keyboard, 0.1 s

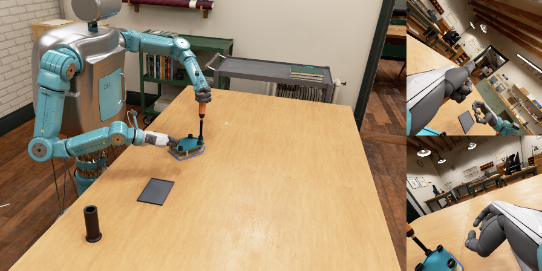R -87 642 1218, 55 44 71, 81 -6 -58, 4, tips 18 33 106, 18 61 108, 6 43 74. L -22 529 1386, -64 -8 -76, -77 1 64, 0, tips 57 -99 78, 23 -37 61, 5 -35 57. Base. Camera 783, 2 45 89, 100 -4 0

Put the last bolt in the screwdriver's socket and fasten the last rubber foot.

-
